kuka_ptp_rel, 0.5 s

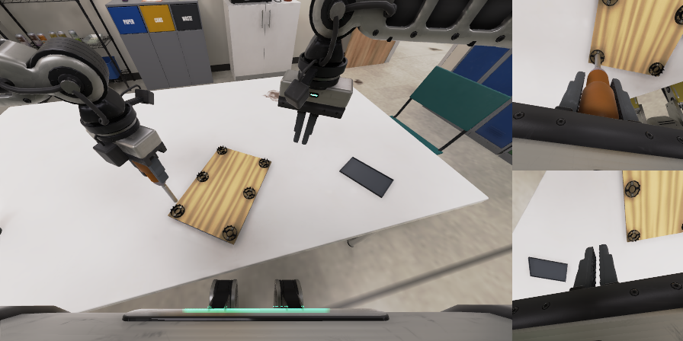R joints 108 33 -97 107 -75 88 -87, 401 -99 232, 0 0 -100, 34 94 0, 7. L joints 117 60 -117 128 -81 80 40, 342 225 179, 0 0 -100, -40 -92 0, 37. Torso joints 374. Base. Head 0 52. Camera 115 0 480, 62 0 -79, 0 -100 0

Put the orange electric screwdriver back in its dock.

R: PTP_REL {A1 0.07, A2 0.02, A3 0.05, A4 -0.04, A5 0.09, A6 0.08, A7 -0.05}
R: GRIP(8.6)
L: PTP_REL {A1 2.38, A2 -3.57, A3 0.39, A4 -4.66, A5 3.92, A6 0.79, A7 -1.92}
L: GRIP(26.8)
SET_torso({t1 -0.8})
